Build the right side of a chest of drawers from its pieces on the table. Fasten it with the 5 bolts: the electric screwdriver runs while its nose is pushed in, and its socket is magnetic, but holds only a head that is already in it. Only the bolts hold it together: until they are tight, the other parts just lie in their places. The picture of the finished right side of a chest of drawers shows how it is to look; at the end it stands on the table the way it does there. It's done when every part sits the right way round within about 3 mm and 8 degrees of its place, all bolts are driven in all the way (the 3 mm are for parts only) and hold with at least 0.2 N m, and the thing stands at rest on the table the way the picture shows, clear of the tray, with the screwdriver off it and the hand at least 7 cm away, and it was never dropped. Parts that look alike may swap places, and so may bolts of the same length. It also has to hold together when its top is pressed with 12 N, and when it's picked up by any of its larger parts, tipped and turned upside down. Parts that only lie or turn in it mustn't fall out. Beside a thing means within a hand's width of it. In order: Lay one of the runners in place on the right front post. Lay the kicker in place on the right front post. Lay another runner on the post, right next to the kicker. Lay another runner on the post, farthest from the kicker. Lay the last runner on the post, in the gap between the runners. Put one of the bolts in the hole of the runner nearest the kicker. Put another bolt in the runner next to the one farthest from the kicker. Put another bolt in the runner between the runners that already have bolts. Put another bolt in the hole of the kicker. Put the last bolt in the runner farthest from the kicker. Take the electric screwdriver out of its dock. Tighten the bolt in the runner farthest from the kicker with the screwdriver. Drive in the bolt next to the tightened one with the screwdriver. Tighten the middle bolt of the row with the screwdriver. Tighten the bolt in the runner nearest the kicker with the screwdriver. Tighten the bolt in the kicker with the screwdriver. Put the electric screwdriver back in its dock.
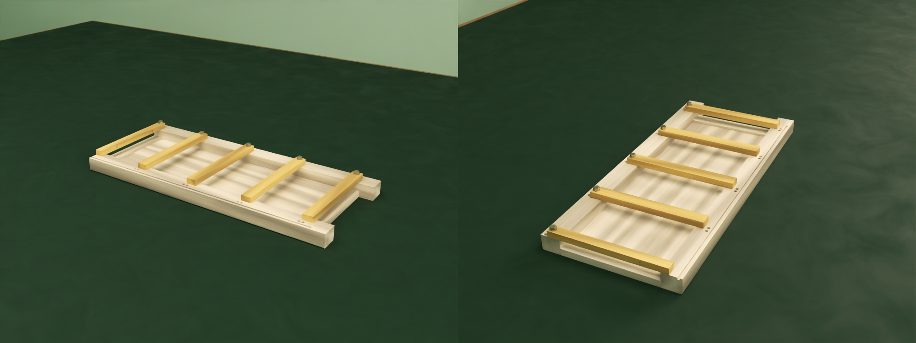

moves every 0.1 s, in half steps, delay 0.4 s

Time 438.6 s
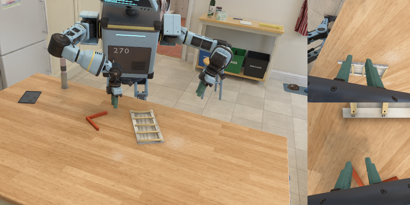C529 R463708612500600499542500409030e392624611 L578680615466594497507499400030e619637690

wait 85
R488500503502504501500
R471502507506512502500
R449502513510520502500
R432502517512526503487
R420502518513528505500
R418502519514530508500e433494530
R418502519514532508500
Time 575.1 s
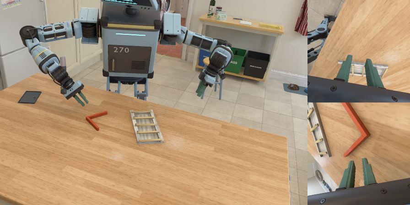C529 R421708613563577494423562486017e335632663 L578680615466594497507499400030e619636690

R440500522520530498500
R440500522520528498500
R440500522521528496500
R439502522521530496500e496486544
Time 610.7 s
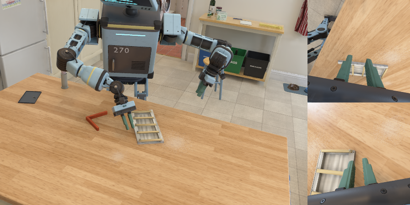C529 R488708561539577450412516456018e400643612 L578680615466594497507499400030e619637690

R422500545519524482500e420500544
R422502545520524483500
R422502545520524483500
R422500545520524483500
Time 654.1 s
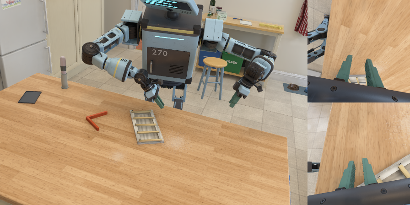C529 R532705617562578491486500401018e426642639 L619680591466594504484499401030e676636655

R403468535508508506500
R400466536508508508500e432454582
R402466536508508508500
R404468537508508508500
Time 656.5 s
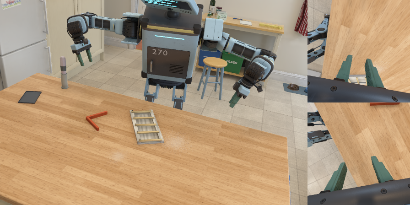C529 R410666666527596495439513422056e403624746 L619680591466594504484499401030e676636655

R408480563507526520500
R418496559507524520500
R437518547504520517500
R458534532503514512500
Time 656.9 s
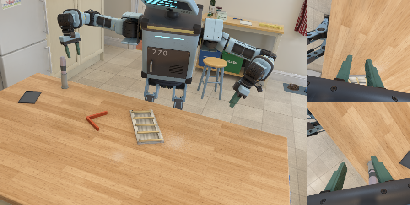C529 R391661677517599497428510431056e406620751 L619680591466594504484499401030e676636655

R480538517501508507500
R493530506
R497514501
hold
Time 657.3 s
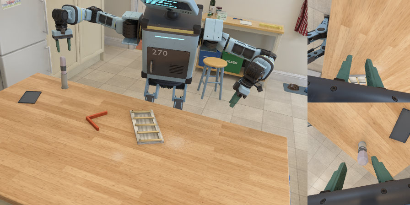C529 R373660689503600499416502445056e410616756 L619680591466594504484499401030e676636655

hold
hold
hold
hold
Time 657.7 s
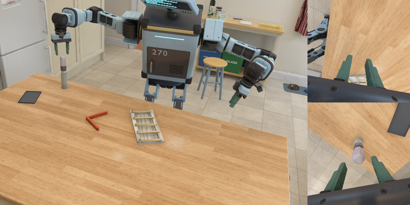C529 R370666691500600499414499448056e412617757 L619680591466594504484499401030e676636655

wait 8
R500502500
R500518500
R500538500
R502554501
R502562501
R500554500e499512497
R500542500
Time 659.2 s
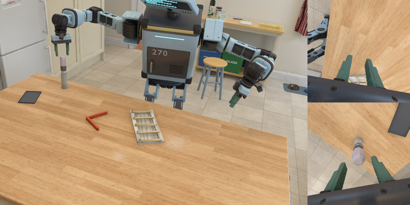C529 R371669691500600499415500448056e411617757 L619680591466594504484499401030e676636655

R500528500
R500518500
R500514500
R498510499
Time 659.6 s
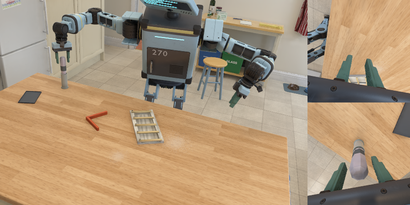C529 R371683691500600499415500448056e411619757 L619680591466594505484499401030e676637655

hold
R500502500502500501500
R502500501502500501460
R502500501500500500460
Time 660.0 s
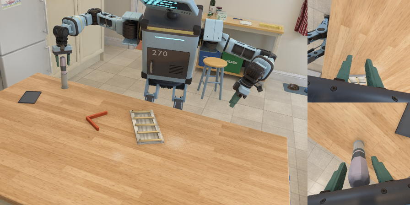C529 R371686691500600499415500448056e411619757 L619680591466594504484499401030e676636655

R500500500500502500460
R500500500500500500460
R500500500
hold
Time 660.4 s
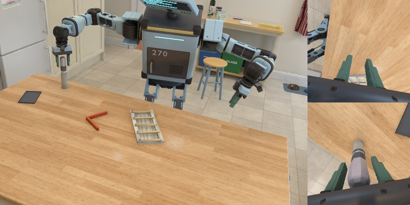C529 R371686691500600500415500448048e411619756 L619680591466594504484499401030e676636655

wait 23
R500488500 L496502500502496501500
R500470500 L489504500504490502500
R500446500e502498505 L479506498506482502500
R500422500 L471508496507474503500
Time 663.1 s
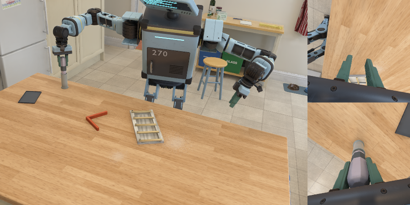C529 R371686691500600500415500448033e411619756 L619680591466594504484499401030e676637655

R500414500 L467510497509468504470
R502416501 L462514497511466505500
R511428494500502500500e499494497 L462510497511466505500
R526448485500504500500 L461512499513466505500
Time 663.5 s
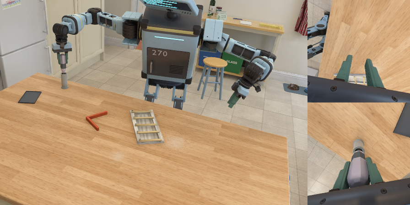C529 R371677691500600499415499448033e411618757 L616680591464593504495502400030e675637654

R547472472500504500500 L462512497513466505500
R570492458500506500500 L463512495513466505500
R582502450501508503500e490502487 L462512497513466505500
R588504446501510503500 L462510497513466505500
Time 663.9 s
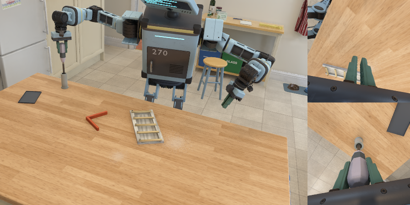C529 R372662691500600500414500449033e411616757 L608683590461592502517510402001e673640652

R588504446500510500500 L462510497513466505500
R588502446500510500500e471500461 L463510495513466505500
R589504444500510500500 L463514495515466506500
R589504444500510500500 L463514495515466506500
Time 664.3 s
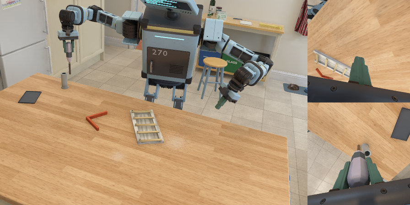C529 R388659681498600500411498454033e409615754 L599686589456590500544522413000e670646649

R588506446502508501500e460506424 L462514497517468507500
R588504446502508501500 L462510497516468509500
R588506446500510500500 L462510497514468508500
R588506446499510502500 L462510497517468507500
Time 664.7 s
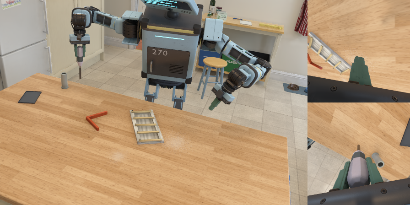C529 R405660671497600500408497460033e404615747 L591688588453588498562531428000e668648647

R588506446499510502500 L462512497517468507500
R588504446500510500500 L460512496517468507500
R588504446502510501500 L462512497517468507500
R591504445502510501500e511520352 L463510495518468508500
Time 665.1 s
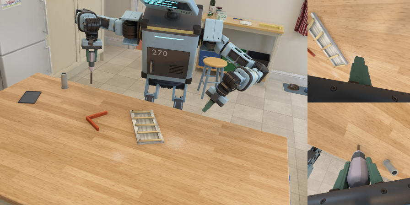C529 R425662659496600502406497466033e395616728 L583691587449586496575543450000e665653645

R591504445500510500500 L463510495518470508500
R590504447499508502500 L462512497518470508500
R589506449499508502500e549512369 L461514499518470508500
R588502446499510502500 L462510497518470510500e482520490
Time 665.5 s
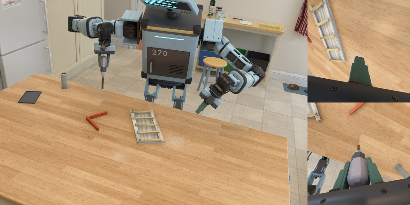C529 R445663647495600502404496473033e392621698 L574693587446584494582552476000e660658642

R588504446500510500500e563488394 L462508497519470510500
R587510448499508502500 L465508496518470508500
R579520453499508502500e566502422 L463514500520470509500
R567530459500508500500 L462510497520470509500
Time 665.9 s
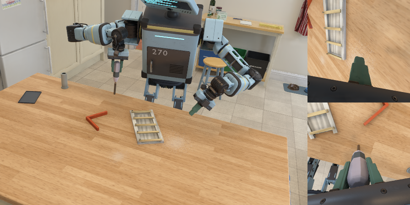C529 R464665635493600503402494480033e400624667 L566696585442581493581558503000e655663640

R550534469500506500500 L462510497520470509500
R531534483 L460512496520470509500
R515528491 L460510496521472511500
R506522496 L462510497521472511500
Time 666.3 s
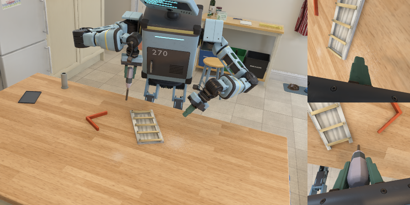C529 R484668624492600504401493487033e415624645 L558698585438578492573561530000e650667639

R503516499 L464510498522472509500
R500508500 L462510497522472509500
R500504500 L462512497522472509500
L462512497522474509500
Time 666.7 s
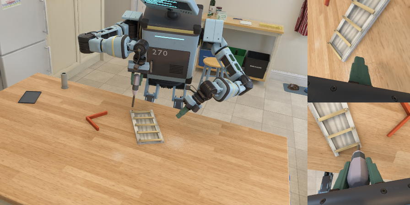C529 R491675619492600504401492490033e422628639 L549701584435575490559559555000e644672638

L462512497522474509500
R500498500 L462510497524472510500
L462510497524474510500
L462512497523474512500
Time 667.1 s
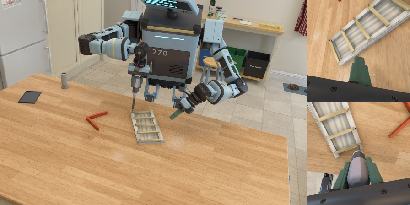C529 R492678619492600504401493490033e423629639 L541703583432572488541551576000e637677638

L460510498523474512500
L462510497524474510500
L462512497524476510500
L464512498524476510500
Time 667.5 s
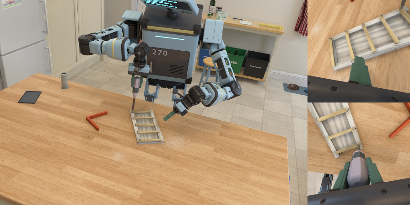C529 R492678619492600504401493490033e423629639 L532706582429569487520538590000e629682638

L460514498524476510500e465516505
L458522495524478510500
L457530495520482509500
L461538494512488507500
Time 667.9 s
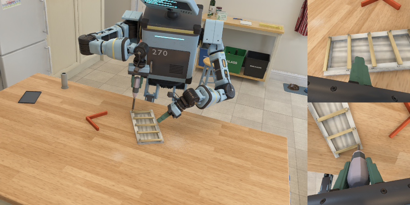C529 R492678619492600504401493490033e423629639 L524709582426566485499521598000e621686640

L467542495506492502500
L478532495502496501500
L488522497
L496518500
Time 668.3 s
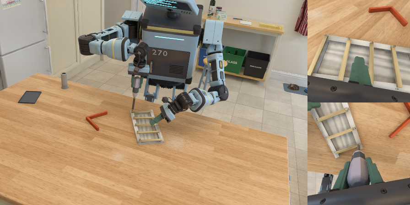C529 R492678619492600504401493490033e423630639 L515713581424562484482503598000e612690641

L500512500
L500508500
L502510501
hold
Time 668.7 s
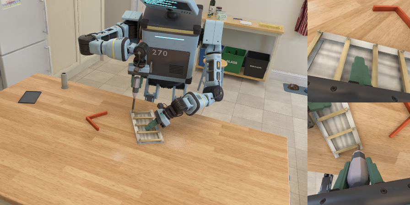C529 R492678619492600504401493490033e423630639 L509721580423562484479499598000e607691642

hold
hold
hold
hold
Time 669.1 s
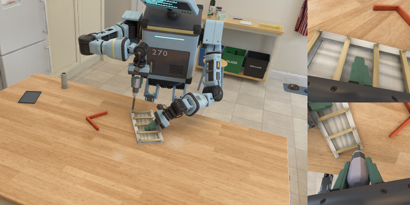C529 R492678619492600504401493490033e423630639 L509722579422561483479500598000e606692643

hold
hold
hold
hold
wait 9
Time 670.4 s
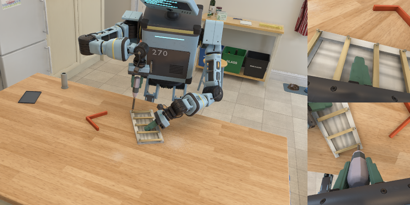C529 R492678619492600504401493490033e423630639 L509722579422561483479500598000e606692643

hold
hold
hold
hold
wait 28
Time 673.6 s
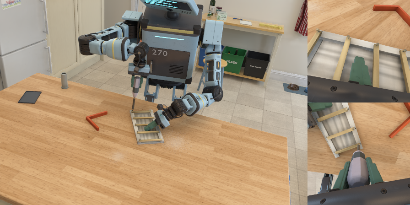C529 R492678619492600504401493490033e423630639 L509722579422561483479500598000e606692643

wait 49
R499502497
R497504497
R498506499
R500504500
R500502500
R501502498
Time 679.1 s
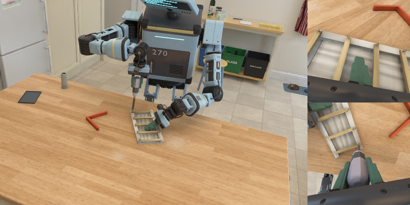C529 R492678619492600504401493490033e422630639 L509722579422561483479500598000e606692643

hold
R497500501498498499500
R494498504498488495500e487494510
R491498505499478493500
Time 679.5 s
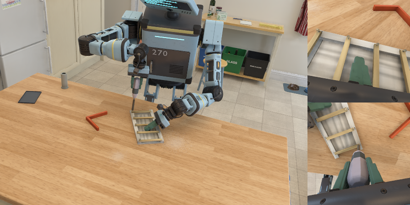C529 R492679619492600504401493490033e422630639 L509722579422561483479500598000e606692643

R490500504499474493500
R490500504499474493500
R491498505496476494500
R492498503496476494500
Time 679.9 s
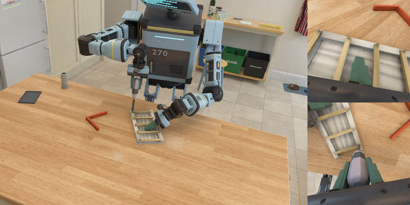C529 R491680619494600503401494486033e421630640 L509722579422561483478500598000e606692643

R496498500499476497500
R497498501500476500500
R500498500500474500500
R500498500500474500500
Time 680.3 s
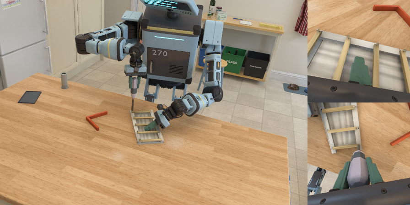C529 R489680621498600500406499467033e417631644 L509722579422561483478500598000e606692643

R501498498500476500500
R501498498500476500500e501492498
R500498500500476500500
R500498500500476500500
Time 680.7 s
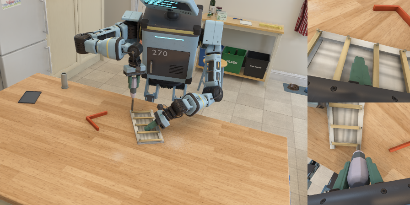C529 R488680621500600499414500450033e415631646 L509722579422561483478500598000e606692643

R500498500500476500500
R500498500500476500500
R501498498500474500500
R501498498500478500500
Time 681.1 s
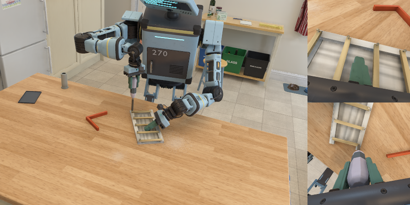C529 R488680621500600499425500434033e415630646 L509722579422561483478500598000e606692643

hold
hold
hold
hold
